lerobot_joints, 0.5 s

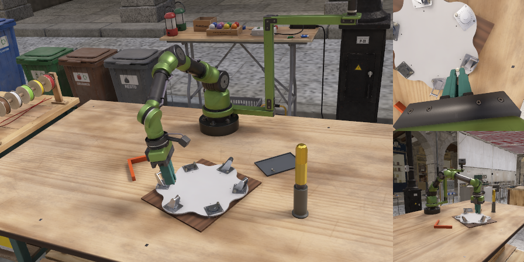R joints 14 52 30 63 -41 85 63, 541 45 98, -4 14 -99, 97 23 -1, 8. Camera 1437 589 783, -80 -39 -45, -39 92 -10
{"j1.pos": 13.8, "j2.pos": 51.8, "j3.pos": 30.3, "j4.pos": 62.7, "j5.pos": -41.0, "j6.pos": 85.2, "j7.pos": 63.4, "grip.pos": 9}

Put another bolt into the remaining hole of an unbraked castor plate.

{"j1.pos": 13.8, "j2.pos": 69.2, "j3.pos": 30.1, "j4.pos": 37.3, "j5.pos": -40.4, "j6.pos": 98.9, "j7.pos": 45.0, "grip.pos": 6}
